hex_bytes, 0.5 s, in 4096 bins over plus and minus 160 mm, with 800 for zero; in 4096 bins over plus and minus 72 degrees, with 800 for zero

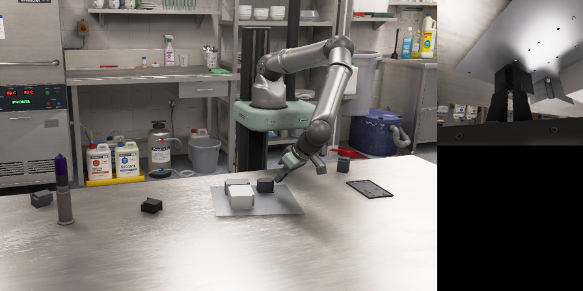R 210 530 1396, -45 81 37, -63 0 -77, 6. Base. Camera 595, 0 29 96, 100 -2 0

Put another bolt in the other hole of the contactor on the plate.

886800913800800800FFE800800800
